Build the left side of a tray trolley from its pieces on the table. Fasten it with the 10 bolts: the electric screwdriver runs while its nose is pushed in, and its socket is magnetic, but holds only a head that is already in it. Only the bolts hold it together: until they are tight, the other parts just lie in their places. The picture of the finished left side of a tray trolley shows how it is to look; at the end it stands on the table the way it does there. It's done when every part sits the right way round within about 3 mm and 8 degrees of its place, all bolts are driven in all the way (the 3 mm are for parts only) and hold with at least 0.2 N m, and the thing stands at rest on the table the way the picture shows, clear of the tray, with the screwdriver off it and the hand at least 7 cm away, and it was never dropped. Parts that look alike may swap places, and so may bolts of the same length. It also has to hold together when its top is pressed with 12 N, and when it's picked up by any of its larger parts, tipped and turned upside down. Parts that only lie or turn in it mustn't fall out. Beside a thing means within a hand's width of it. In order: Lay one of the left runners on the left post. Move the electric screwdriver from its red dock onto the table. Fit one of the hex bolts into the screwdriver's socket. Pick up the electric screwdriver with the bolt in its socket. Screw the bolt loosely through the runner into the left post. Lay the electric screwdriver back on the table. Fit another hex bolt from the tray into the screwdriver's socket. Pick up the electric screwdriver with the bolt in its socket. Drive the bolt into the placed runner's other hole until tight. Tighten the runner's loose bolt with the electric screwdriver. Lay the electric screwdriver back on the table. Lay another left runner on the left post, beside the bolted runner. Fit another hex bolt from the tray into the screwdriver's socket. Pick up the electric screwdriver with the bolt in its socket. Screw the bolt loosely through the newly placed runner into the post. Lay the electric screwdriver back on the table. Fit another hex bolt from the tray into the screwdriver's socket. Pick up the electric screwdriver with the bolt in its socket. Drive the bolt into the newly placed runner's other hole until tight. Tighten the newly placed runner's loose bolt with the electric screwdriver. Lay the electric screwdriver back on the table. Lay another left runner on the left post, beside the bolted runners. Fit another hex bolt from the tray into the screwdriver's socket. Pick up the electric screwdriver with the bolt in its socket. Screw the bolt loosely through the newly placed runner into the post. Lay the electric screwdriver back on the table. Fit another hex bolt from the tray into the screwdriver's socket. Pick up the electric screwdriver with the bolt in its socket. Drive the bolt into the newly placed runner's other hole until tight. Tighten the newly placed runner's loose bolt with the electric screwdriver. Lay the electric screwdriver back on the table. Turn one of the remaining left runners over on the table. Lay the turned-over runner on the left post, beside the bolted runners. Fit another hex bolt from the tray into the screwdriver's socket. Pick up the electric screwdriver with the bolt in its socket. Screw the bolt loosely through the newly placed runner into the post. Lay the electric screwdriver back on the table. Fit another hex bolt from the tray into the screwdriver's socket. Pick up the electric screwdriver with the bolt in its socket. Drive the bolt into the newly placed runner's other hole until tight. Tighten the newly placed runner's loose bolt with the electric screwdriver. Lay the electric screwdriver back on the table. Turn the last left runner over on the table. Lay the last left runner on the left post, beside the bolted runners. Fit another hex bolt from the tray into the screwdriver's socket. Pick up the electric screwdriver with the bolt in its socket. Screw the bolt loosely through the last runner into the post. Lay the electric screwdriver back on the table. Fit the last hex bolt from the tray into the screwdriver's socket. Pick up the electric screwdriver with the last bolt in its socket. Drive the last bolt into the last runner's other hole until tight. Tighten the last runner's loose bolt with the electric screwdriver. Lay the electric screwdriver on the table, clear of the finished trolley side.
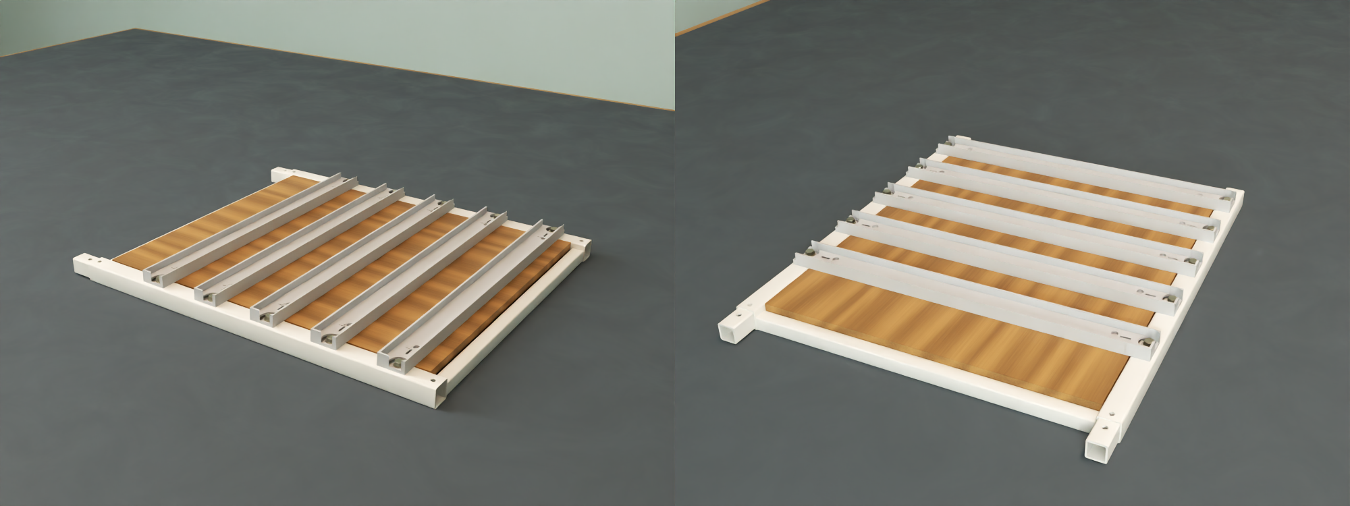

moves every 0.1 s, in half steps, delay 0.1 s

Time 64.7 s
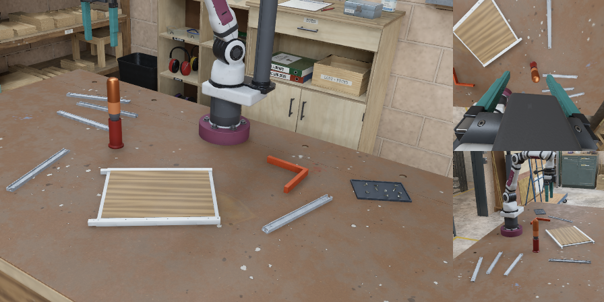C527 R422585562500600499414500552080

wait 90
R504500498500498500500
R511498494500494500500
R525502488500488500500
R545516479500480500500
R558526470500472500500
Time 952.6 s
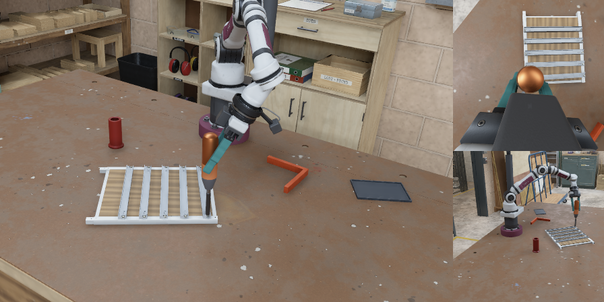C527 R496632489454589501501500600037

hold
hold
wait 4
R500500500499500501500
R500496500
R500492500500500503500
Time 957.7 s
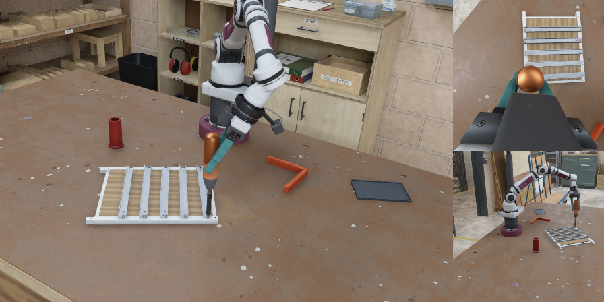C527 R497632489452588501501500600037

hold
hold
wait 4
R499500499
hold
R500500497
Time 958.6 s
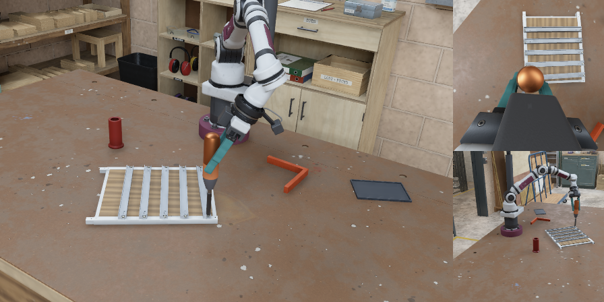C527 R497632489453588501501500600037

hold
R503500497
R503500500
R503500503
hold
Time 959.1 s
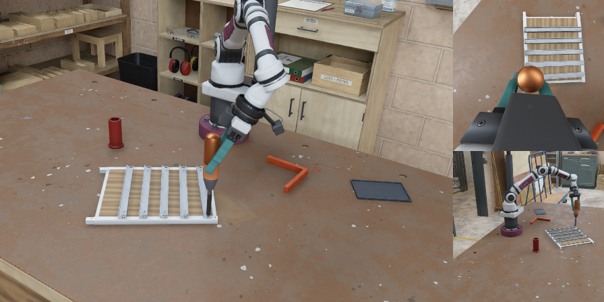C527 R497632489452588501501500600037

R500500503
R499500504
R497500503
R496500502
R496500499
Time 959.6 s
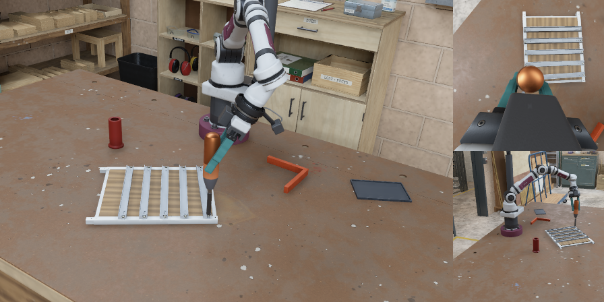C527 R497632489453588500501500600037

hold
R497500497
R498500496
R501500496
R504500496
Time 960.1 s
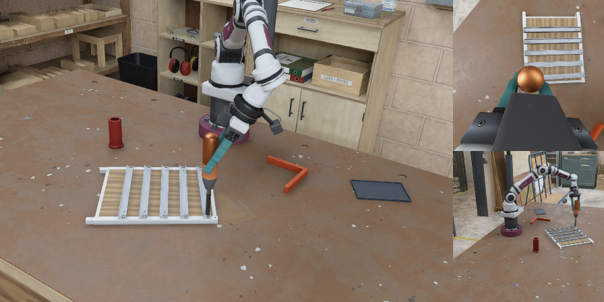C527 R496632489452588501502499600037

R504500498
R504500501
hold
R503500503
hold
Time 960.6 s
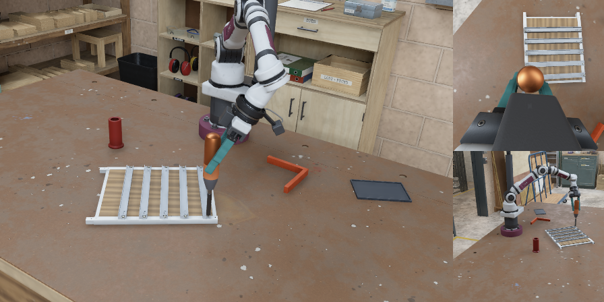C527 R497632489452588501501500600037

R499500501
R497500500
R494500500
hold
R494500500
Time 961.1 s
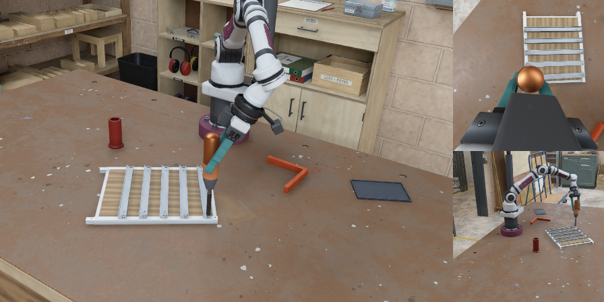C527 R497632489453588501501500600037

R494500500
hold
R497500500
R499500499
R499500499
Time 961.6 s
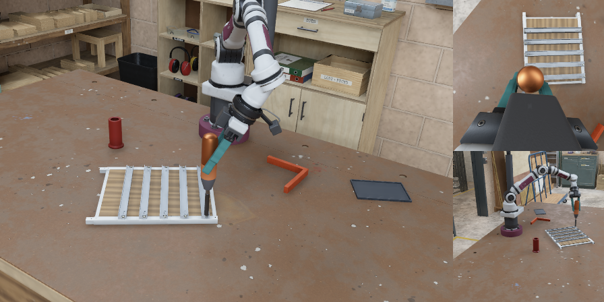C527 R496633489452588501501500600037

hold
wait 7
R499498501
R499500501
R499502501
R497502500
